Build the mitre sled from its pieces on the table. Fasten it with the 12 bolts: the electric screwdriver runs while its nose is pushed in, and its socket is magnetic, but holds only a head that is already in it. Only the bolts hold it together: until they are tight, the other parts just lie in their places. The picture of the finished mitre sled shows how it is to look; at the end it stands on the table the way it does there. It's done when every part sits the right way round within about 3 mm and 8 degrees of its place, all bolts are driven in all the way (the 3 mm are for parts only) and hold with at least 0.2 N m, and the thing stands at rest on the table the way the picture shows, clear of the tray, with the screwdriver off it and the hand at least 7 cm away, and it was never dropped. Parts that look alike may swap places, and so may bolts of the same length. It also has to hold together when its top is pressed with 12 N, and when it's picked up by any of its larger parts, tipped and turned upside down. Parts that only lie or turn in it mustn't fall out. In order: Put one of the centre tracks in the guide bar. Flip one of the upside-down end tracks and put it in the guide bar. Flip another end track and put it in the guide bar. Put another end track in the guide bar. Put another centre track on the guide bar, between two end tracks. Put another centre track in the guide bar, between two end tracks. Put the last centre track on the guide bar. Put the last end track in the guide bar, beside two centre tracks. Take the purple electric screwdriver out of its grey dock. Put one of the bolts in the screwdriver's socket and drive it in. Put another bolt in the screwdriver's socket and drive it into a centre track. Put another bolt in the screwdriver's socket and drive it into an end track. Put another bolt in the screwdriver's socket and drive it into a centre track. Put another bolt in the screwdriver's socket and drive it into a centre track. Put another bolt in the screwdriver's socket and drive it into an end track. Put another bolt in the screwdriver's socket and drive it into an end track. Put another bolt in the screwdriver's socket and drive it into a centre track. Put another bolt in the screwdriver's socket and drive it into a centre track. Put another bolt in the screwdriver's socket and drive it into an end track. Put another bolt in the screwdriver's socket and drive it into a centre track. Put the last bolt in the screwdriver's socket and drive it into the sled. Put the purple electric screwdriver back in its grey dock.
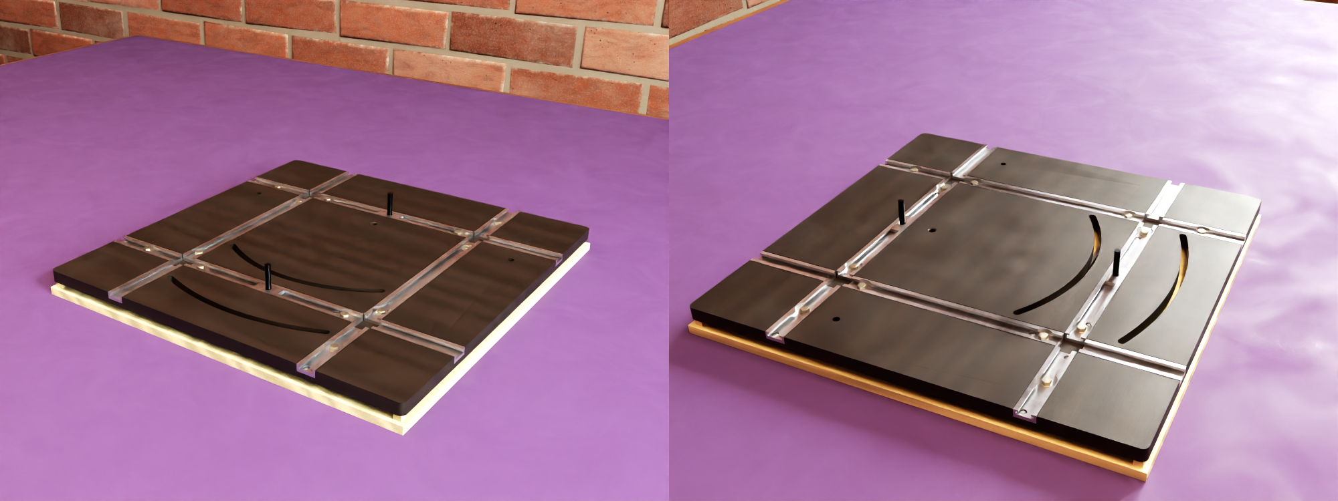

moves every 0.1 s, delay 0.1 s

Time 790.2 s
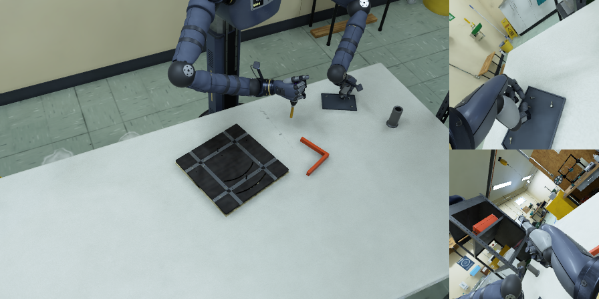C550 R578774565590488541538481410000t564596580i522534562m505530559r488527553l473539571e462750544 L631838610504600504432505427001t517465607i518442608m506457574r490460566l479461559e636757657

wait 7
L501500500
L503501499
L505502498
L507503496
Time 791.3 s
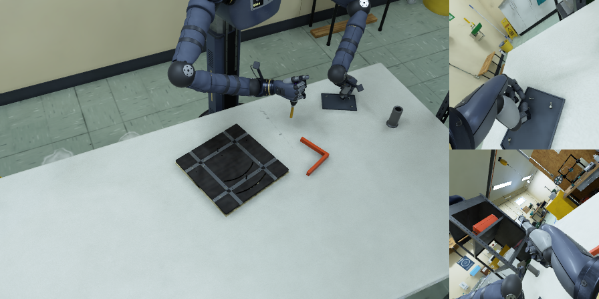C550 R578774565591488541538481409000t564596580i522534562m505530559r488527553l473539571e462750544 L633838610504600504432505427001t517465607i518442608m506457574r490460566l479461559e636757657

L509504495
L506505496
L502506498
L500505500
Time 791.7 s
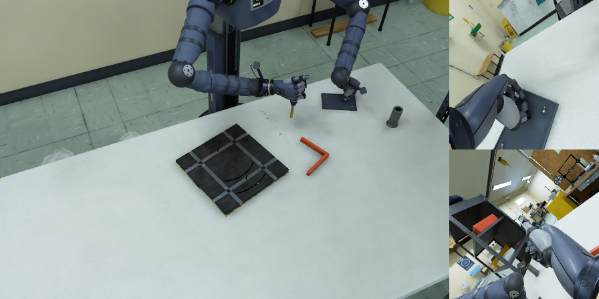C550 R578774565591488541538481409000t564596580i522534562m505530559r488527553l473539571e462750544 L635840608504600504432505427001t517465607i518442608m506457574r490460566l479461559e635758655

L500502500
L500501500
Lt500495500i500505500
hold
Li500505500
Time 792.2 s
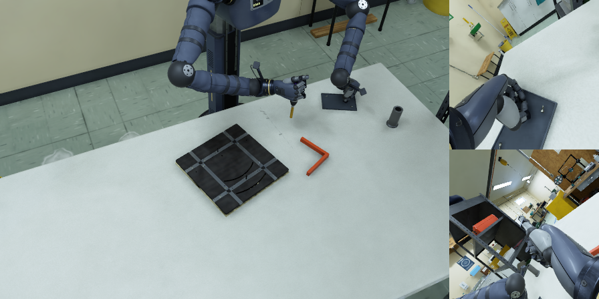C550 R578774565591488541538481410000t564596580i522534562m505530559r488527553l473539571e462750544 L635841608504600504432505427000t517462606i519445608m506457574r490460566l479461559e635758655

Lt500497500i500504500
Lt500497500
Lt500501500i500501500
Lt501499498i501503498m500500499r500500499l500500499
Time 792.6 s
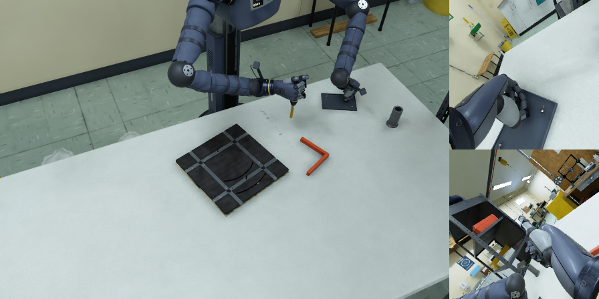C550 R578774565590488541538481410000t564596580i522534562m505530559r488527553l473539571e462750544 L635841608504600504432505427000t517460607i519447608m506457574r490460566l479461559e635758655

L500500500t501498497i501504497m500500497r500500497l501500497
L500494501t501498498i501503498
L500489501t500497499m500500497r500500497
L500491500i500502499m500500497r500500497l500500498
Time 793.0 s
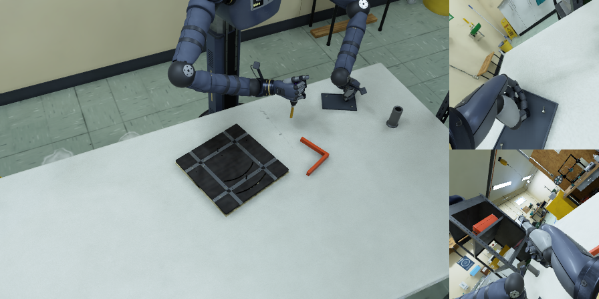C550 R578774565590488541538482410000t564596580i522534562m505530559r488527553l473539571e462750544 L635839608504600504432505427000t518461606i520448607m506457571r490460563l479461557e636757656

Lt500498499m500500497
Lm500500497r500499498l500499498
Lm500499498
Lt500498499
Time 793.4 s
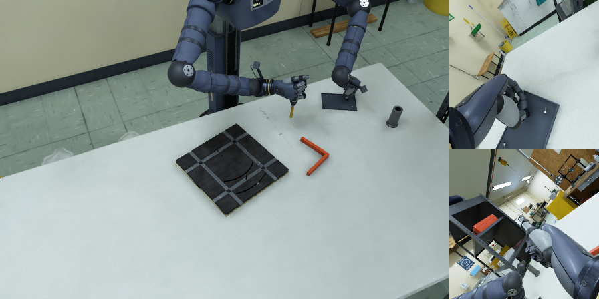C550 R578774565591488541538481409000t564596580i522534562m505530559r488527553l473539571e462750544 L635838608504600504432505427000t518461606i519448608m507456567r490459560l479460554e636757656

hold
hold
Lm500500501
L500500501500499500500
L500499500499498502500
